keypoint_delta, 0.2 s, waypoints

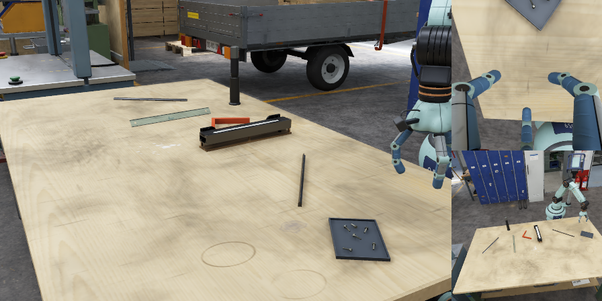R 406 384 921, 2 100 -2, 1 2 100, 88, tips 0 -57 147, 42 24 147, -44 25 147. Base. Camera 489, 0 34 94, 100 1 0

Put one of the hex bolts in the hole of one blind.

R461507476495500517498500479t500508500i490494491m510494494 B500500500
